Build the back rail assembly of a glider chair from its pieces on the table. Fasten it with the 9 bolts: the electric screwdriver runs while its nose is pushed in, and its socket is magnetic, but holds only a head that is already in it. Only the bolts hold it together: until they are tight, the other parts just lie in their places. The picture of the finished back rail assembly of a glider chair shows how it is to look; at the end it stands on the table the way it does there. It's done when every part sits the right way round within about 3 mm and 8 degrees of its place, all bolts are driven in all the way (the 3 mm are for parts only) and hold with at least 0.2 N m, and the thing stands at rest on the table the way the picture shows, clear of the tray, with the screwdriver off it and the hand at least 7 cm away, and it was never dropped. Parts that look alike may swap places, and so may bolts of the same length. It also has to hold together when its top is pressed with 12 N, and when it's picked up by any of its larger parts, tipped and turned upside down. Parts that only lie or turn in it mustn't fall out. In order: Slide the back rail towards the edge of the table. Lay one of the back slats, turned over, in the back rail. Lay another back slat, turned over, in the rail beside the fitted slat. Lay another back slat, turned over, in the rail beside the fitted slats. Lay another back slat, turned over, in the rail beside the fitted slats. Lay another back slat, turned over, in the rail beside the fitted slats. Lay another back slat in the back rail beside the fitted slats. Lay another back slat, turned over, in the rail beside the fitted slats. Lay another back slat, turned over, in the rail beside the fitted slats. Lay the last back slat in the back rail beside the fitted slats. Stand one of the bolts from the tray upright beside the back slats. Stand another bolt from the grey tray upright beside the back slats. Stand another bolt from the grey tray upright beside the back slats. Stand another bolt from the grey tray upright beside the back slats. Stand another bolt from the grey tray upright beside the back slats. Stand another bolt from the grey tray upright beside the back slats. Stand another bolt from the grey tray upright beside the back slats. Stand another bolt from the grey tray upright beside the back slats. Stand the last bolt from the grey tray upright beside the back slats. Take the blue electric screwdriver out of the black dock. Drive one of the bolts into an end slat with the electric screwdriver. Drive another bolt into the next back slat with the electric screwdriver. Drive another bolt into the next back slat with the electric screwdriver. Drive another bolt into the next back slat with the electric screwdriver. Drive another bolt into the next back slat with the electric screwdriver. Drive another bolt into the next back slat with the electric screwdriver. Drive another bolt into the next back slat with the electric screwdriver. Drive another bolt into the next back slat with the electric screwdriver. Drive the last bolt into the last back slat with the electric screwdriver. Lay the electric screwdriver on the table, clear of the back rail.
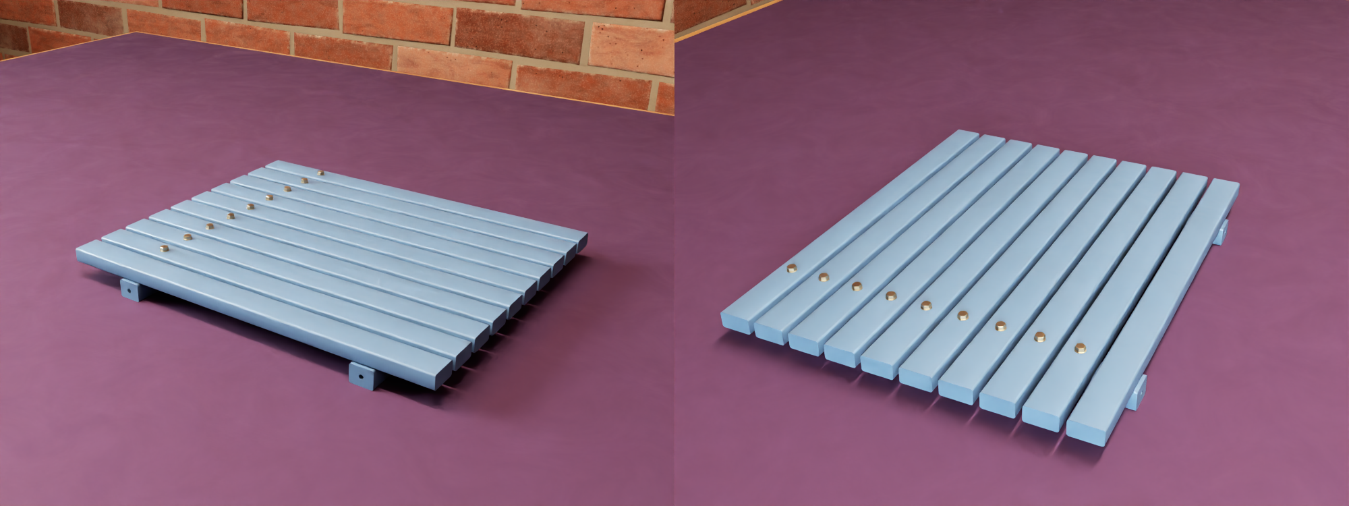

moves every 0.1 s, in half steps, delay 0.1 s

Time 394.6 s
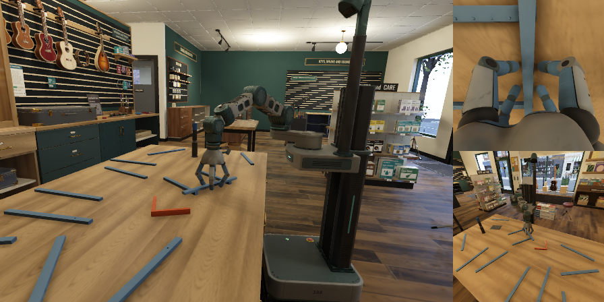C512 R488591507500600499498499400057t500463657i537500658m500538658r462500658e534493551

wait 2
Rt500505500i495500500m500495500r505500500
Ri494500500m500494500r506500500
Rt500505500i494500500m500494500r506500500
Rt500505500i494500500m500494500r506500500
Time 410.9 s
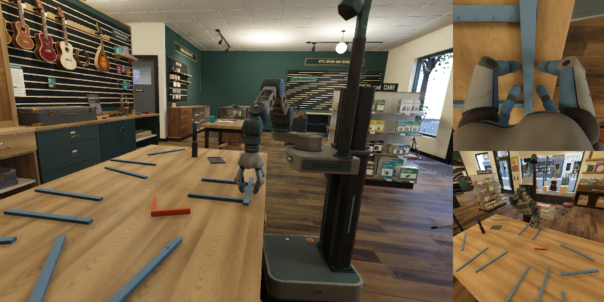C512 R528590496500600499557500418056t500463658i538500657m500538657r463500657e556483549

R496462514500508500500
R492450529500516500500
R490444545500526500500
R487442563502538500500
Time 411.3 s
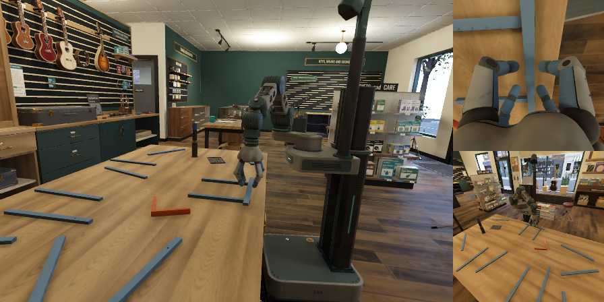C512 R527581500500600499549499413056t500463658i538500657m500538657r463500657e558477555

R484446572502546498500
R485456581500550498500
R485468589500554500500
R485482595500558500500
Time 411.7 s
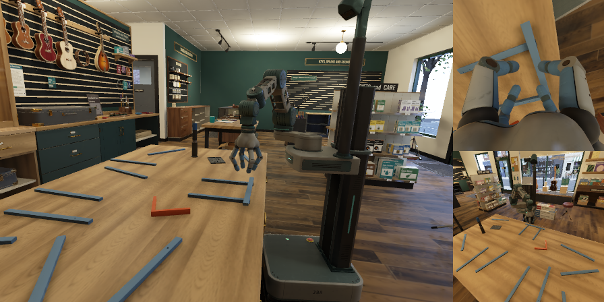C512 R524571516499600499516499401056t500463658i538500657m500538657r463500657e562469569

R482492598500560498500e520488559
R486498599502560498500
R492498598502560500500
R497502596500560500500
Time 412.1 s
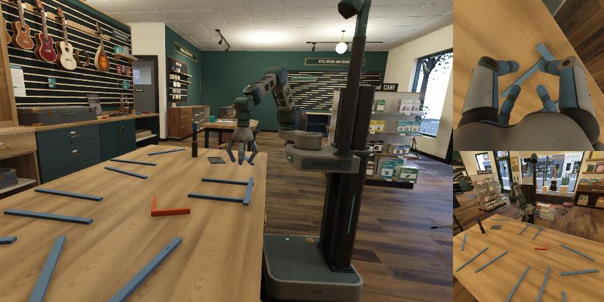C512 R521569537499600500472500404056t500463658i538500657m500538657r463500657e567466581

R498502599500562500500
R504498600500562498500
R508496598500562498500e531492551
R513498597500560500500
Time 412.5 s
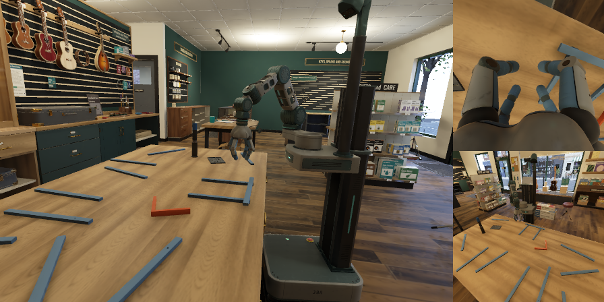C512 R521569558500600499432499427056t500463658i538500657m500538657r463500657e573463593

R519498594502560500500
R523498592502562500500
R525500594500562500500
R529498597500560498500
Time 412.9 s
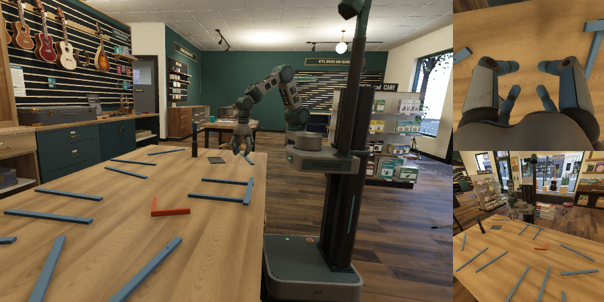C512 R526569579499600500406499465056t500463658i538500657m500538657r463500657e581460602

R531498595500560498500
R534498592500560500500
R537498594500562500500
R539498594500562498500e546498529
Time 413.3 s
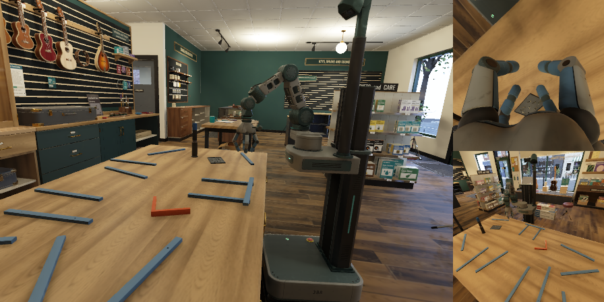C512 R534568602499600500401499516056t500463658i538500657m500538657r463500657e590458609

R540500590502558498500
R539500578502552500500
R533502565500544500500
R524504546500530500500
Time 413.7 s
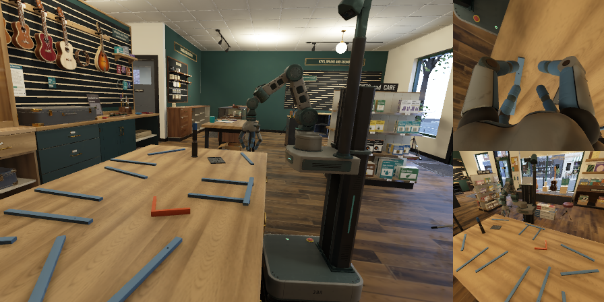C512 R542568619500600500415500552056t500463658i538500657m500538657r463500657e598458614

R514502528500518500500
R507500511
hold
hold
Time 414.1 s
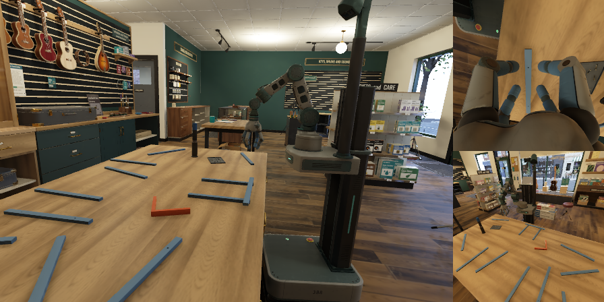C512 R544569623499600500419500559056t500463658i538500657m500538657r463500657e600458615

hold
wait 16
R500502502
R499506506
R498512514
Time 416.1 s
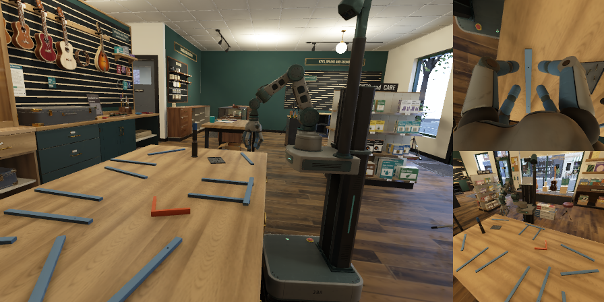C512 R544569623500600500419500559056t500463658i538500657m500538657r463500657e599458615

R496522526
R495532536
R492538541
R494542542
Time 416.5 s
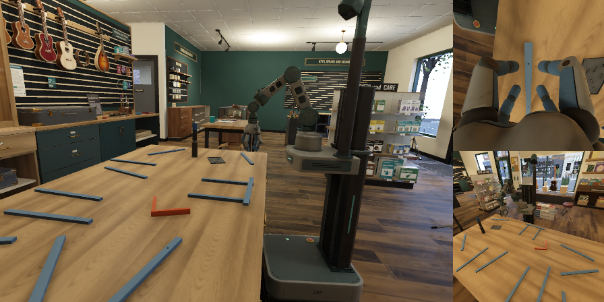C512 R543575630500600500419500559056t500463658i538500657m500538657r463500657e594461619

R494544542502500500500
R494542544
R494540542
R493536537
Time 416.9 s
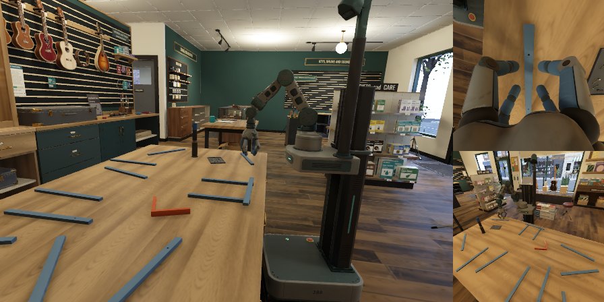C512 R542586640500600500419500559056t500463658i538500657m500538657r463500657e587466624

R494532527e483526518
R496528516
R501524508
R499522504
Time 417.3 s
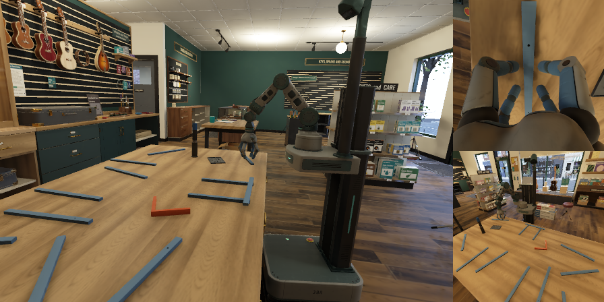C512 R541591643500600501419500559056t500463658i538500657m500538657r463500657e584470627

R500514500
R500508500
hold
hold
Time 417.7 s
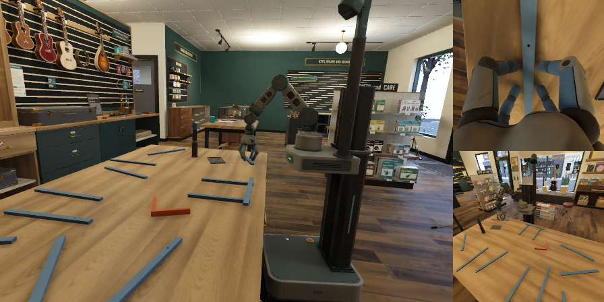C512 R541593643500600501419499559056t500463658i538500657m500538657r463500657e582471627

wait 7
R500498498t500505500i496500500m500496500r505500500
R501498496
R503496494t500506500i496500500m500496500r505500500
Rt500506500i496500500m500496500r505500500
R500500500t500505500i496500500m500496500r505500500
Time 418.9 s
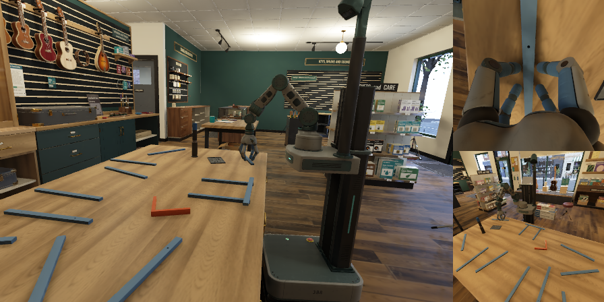C512 R541593643500600501419499559046t500469658i534500657m500534657r468500657e583471627

Rt500506500i496500500m500496500r505500500
Rt500506500i496500500m500496500r505500500
Rt500506500i496500500m500496500r505500500
Rt500500499i496500500m500496500r505500500
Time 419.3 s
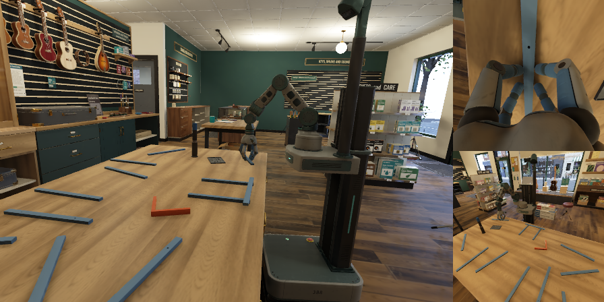C512 R541593643500600501419499559035t500476658i529500657m500529657r474500657e583471627

Ri501500500m500496500r505500500
Rt500503499i499500500m500499500r501500500
Rt500509498i491500497m500492497r509500496
Rt500513495i483500493m500484493r516500492
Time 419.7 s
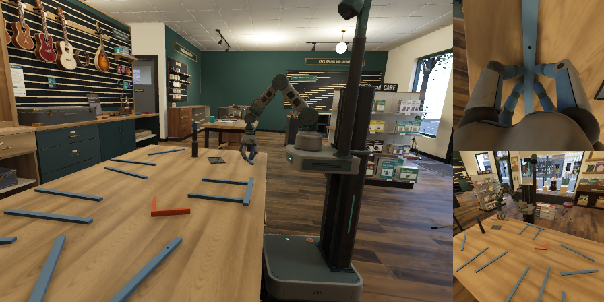C512 R541593643500600501419499559030t500478657i527500657m500527657r477500658e583471627

Rt500514493i479500490m500479489r521500488
Rt500509496i488500494m500488494r511500494
Ri490500496m500491496
Ri489500495m500490495r511500495
Rt500508496i488500494m500488494r512500494
Rt500509496i487500494m500487494r513500493
Ri486500493m500486493r514500492
Rt500510495i485500492m500485492r515500492
Ri484500492
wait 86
R500500500
R500498500
R500490500
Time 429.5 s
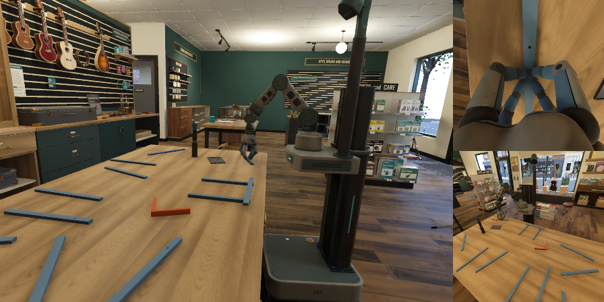C512 R541592643500600501419499559022t500482656i523500655m500522655r481500655e583471627

R500478498
R497466492
R490454482500502500500
R483450465
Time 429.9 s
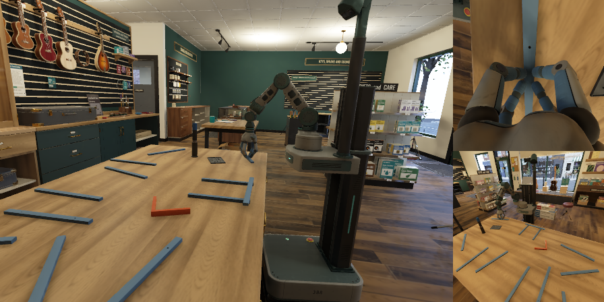C512 R541587641500600501419499559022t500482656i523500655m500522655r481500655e586467625

R475452446500504500500
R468462429500504498500
R459474417500506498500
R454486411500506500500e476502466
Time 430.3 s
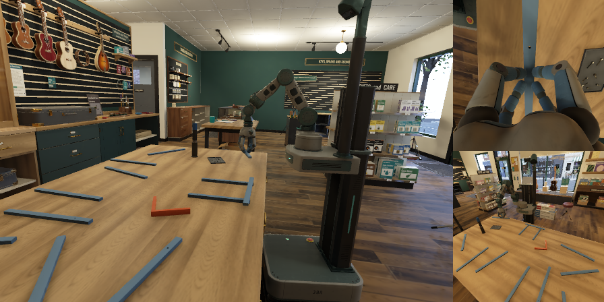C512 R535578629500600501421499561022t500482656i523500655m500522655r481500655e586463618

R455496407500506500500
R455502405500506500500
R453502406500506500500
R453502406498506500500
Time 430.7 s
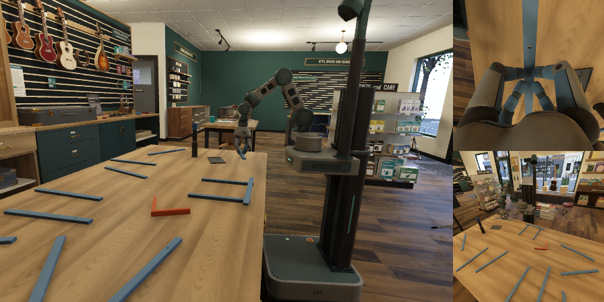C512 R525577609500600501424499565022t500482656i523500655m500522655r481500655e578464610

R451500406498506500500
R453496406500506502500e461516458
R457496407500506502500
R460496408500506502500
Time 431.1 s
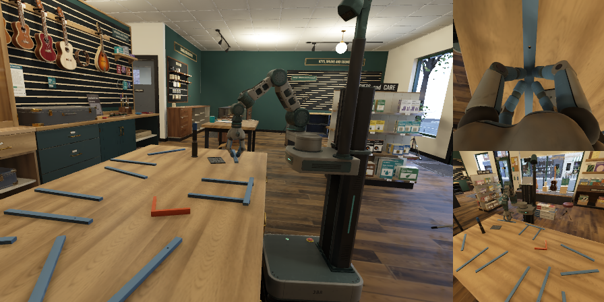C512 R515577589500600501428499569022t500482656i523500655m500522655r481500655e569467601

R457500405500504500500
R455500403500504500500
R455500405500506500500
R455500405500506502500
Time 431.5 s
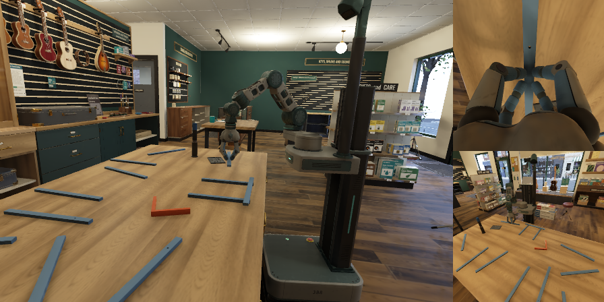C512 R504576566501600501431499572022t500482655i523500655m500522655r481500655e558471591

R455500403500506502500e457530447
R455498403500506502500
R455498405500506500500
R455498405500506500500
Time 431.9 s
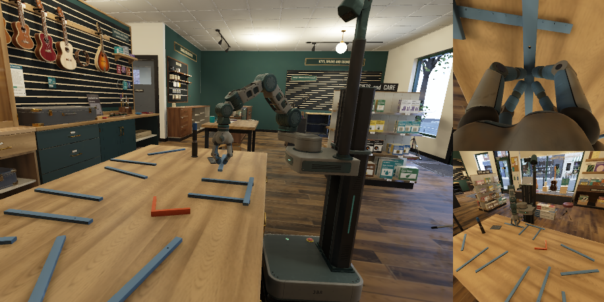C512 R496576548500600501434499575021t500482655i523500655m500522655r481500655e548478579

R457502405500506500500
R455502407500506502500
R455500407500506502500r515500492e458540438
R455498407500506502500
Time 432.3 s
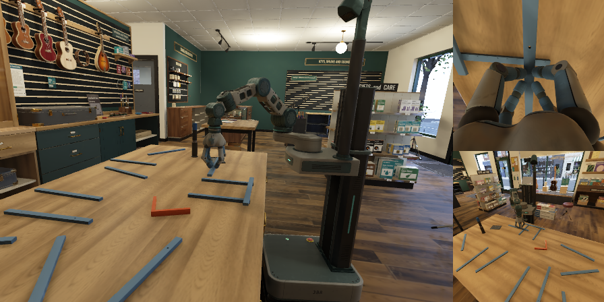C512 R486577528501600502438499578021t500482655i522500655m500522655r481500655e538485565

R456500411500506502500
R457508415500506502500
R461512420
R467518433498504502500
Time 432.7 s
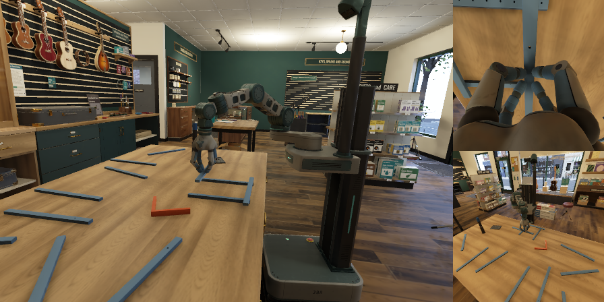C512 R476577509501600502441499581021t500482655i522500655m500522655r481500655e529494550

R473524448
R481522465500502502500
R489516480500502502500
R495510489
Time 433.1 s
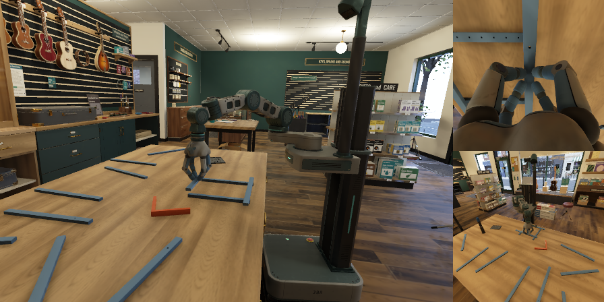C512 R471582498501600501443499582021t500482655i522500655m500522655r481500655e525500542

hold
hold
R500498500
hold
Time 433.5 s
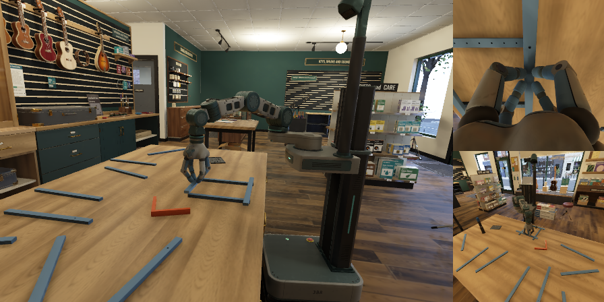C512 R471583498500600501443499582021t500482655i522500655m500522655r481500655e525500541

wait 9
R500500500
R500502502
R501502504
R503506508
R503508510e503508508
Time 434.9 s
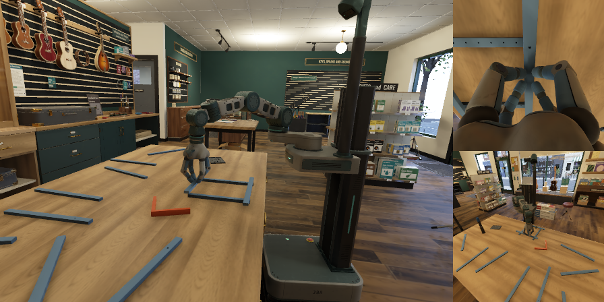C512 R471583498500600501443499582021t500482655i522500655m500522655r481500655e525500542

R502510514
R502510516
R504508515500498500500
R506512515
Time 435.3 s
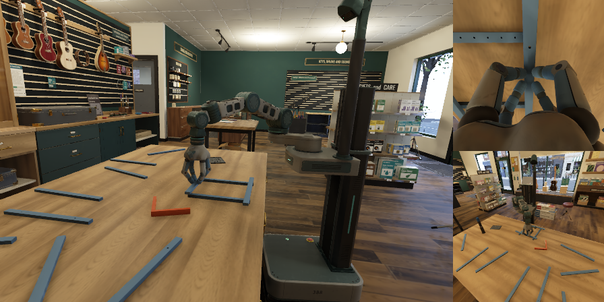C512 R472586501500600501443499582021t500482655i522500655m500522655r481500655e526501544

R504512515
R504510513
R501506510
hold
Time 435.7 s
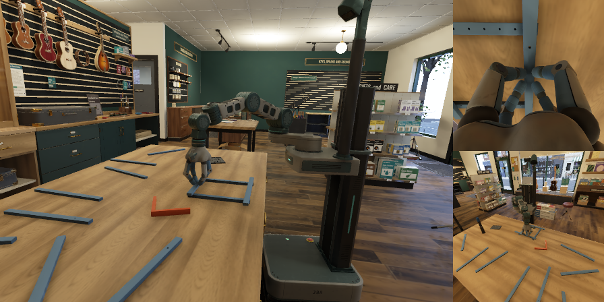C512 R472588504500600501443499582021t500482655i522500655m500522655r481500655e526501546

R500500502
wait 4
Rm500485493
Rt500506497i489500495m500489495r511500495
R500500500t500494500i501500499m500501499r497500499
Rt500484502i512500502m500513502r484500502
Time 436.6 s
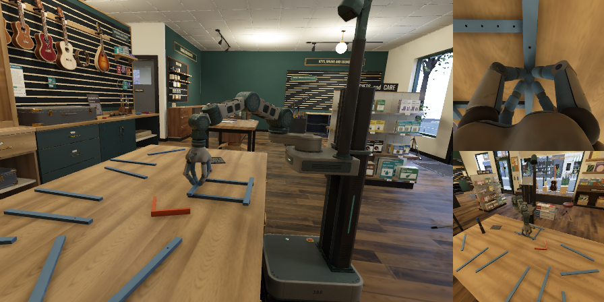C512 R472588504500600501443499582022t500481655i522500655m500522655r481500655e526501547

Rt500483502i515500502m500516502r481500502
Rt500487501
Ri507500501m500507501
hold
